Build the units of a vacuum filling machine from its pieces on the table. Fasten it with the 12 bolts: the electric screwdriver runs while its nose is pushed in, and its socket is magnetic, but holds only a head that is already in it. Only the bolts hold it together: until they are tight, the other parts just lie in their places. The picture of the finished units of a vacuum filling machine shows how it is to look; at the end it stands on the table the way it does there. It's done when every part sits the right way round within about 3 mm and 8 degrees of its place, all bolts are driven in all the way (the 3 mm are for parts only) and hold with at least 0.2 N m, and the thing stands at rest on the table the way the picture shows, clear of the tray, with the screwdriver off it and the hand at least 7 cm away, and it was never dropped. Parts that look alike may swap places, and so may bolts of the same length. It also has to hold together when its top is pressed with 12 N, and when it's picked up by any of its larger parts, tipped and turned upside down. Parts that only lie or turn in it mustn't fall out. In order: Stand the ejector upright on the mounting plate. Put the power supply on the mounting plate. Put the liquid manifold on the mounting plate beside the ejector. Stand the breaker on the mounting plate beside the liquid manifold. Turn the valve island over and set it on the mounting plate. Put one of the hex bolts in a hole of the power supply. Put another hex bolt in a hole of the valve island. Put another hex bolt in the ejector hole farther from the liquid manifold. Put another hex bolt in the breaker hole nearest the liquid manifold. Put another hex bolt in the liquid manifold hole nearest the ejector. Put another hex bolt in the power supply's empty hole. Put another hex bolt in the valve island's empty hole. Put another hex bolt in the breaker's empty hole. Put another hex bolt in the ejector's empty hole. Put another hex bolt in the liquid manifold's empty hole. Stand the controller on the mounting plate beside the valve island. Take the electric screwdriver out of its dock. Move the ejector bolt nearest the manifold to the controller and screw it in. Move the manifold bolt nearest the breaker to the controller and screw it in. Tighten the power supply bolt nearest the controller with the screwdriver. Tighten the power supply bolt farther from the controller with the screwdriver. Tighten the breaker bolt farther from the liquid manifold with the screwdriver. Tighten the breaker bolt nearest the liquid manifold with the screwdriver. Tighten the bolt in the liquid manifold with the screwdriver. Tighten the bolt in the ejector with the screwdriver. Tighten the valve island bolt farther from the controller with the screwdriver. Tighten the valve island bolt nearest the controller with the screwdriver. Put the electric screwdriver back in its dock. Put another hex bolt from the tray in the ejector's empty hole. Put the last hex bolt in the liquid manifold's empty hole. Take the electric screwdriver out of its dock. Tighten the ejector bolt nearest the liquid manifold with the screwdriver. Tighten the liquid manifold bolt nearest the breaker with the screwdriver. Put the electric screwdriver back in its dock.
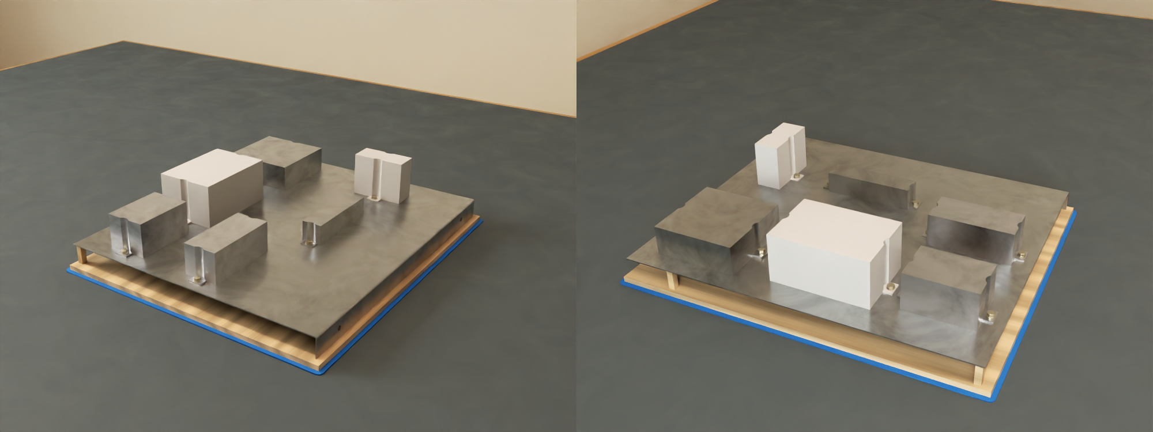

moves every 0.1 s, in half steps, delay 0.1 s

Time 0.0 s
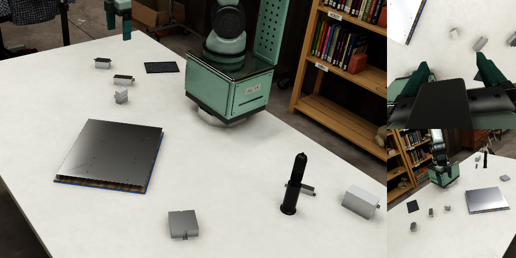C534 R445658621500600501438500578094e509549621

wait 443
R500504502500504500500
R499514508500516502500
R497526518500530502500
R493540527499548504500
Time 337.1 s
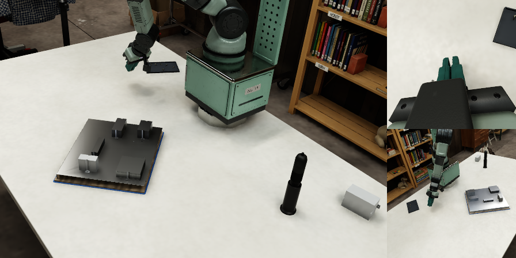C534 R447711657463585538571499570006e464584610

R470494393488448486500
R476496390491448484500
R485496390491450484500
R493496389493450484500
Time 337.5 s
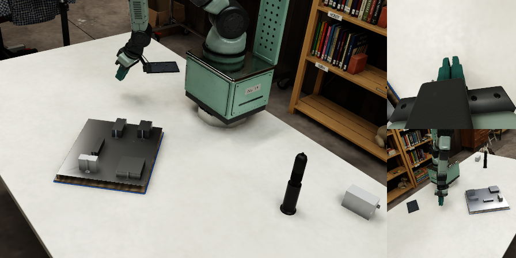C534 R441710633463591517539499592006e469577606

R497496388493448483500
R503498389495448481500
R511498392497450481500
R518498394499450484500
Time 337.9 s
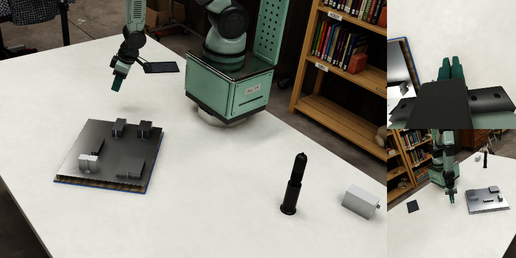C534 R442710609472596501501499600006e474573602

R524500397501450482500
R528500395503452482500
R530498398503452482500
R528498399505452485500
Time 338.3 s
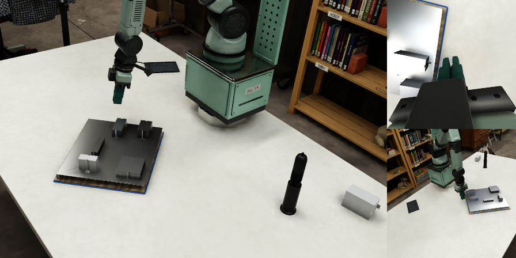C534 R448709587485599495465499594006e477573596

R524498397506454487500
R520500396506458487500
R514502395506458487500
R512502397508460489500e489530468
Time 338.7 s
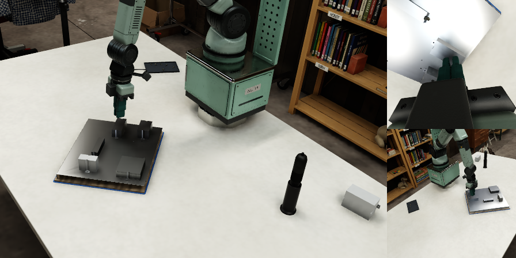C534 R451709564496600498436499577006e477576589

R512502397510462492500
R516502397510462492500
R519504400510464492500
R522506398509464493500
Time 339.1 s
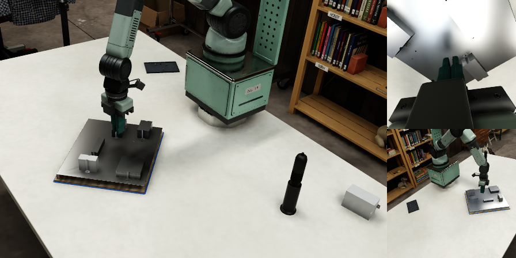C534 R455710542503600505417499555006e476584579

R523506402509468495500
R527506401509468495500
R527506403509468495500
R527506405509468495500
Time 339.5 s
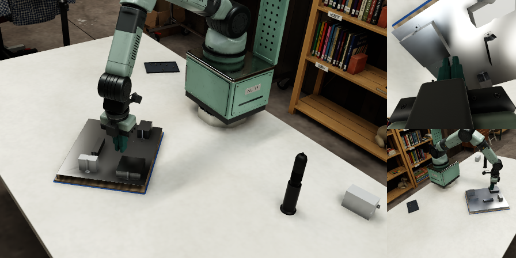C534 R460711520504599513406499533006e478594566

R527506401509468497500
R525518417509474497500
R520534443506482499500
R511542471502490498500
